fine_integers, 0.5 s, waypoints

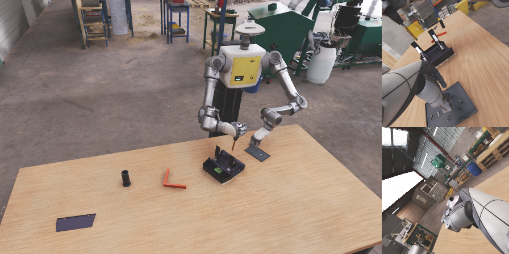R 659 -222 1072, -15 99 -5, 99 15 0, 0, tips 22 61 116, 21 38 77, 6 37 76, -10 33 70. L 556 -80 814, -8 -3 -100, -36 93 0, 7, tips 17 -34 122, 18 -67 124, 7 -47 80, -11 -43 72. Base. Camera 1684 -879 1892, -78 24 -58, 27 96 4
65873,-22232,107240,-11359,-13142,-10773,0,2193,6117,11632,2099,3792,7667,566,3663,7609,-965,3312,7042,55582,-8001,81375,5646,-30048,193,669,1693,-3395,12232,1841,-6717,12351,675,-4651,8013,-1051,-4331,7171,0,0,0

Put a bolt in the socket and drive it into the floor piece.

65862,-22244,107285,-11417,-13208,-10735,0,2322,6874,11193,2199,4692,6167,668,4662,6308,-1061,4399,5825,55699,-8131,79619,5640,-30022,244,692,1713,-3366,12243,1784,-6758,12428,670,-4655,8028,-1049,-4332,7182,-5,9,0
